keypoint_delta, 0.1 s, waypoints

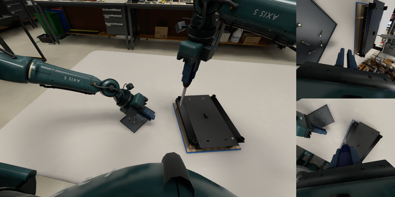R 138 241 345, 0 100 -1, 75 1 66, 29. L 10 421 310, 71 70 -8, 67 -70 -24, 10. Base. Head 10 45. Camera 1246, 0 71 71, 100 0 0

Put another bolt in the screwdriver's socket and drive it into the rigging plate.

R537503521526500517476499486 L504499499474528516466521494 B500501500 E498498
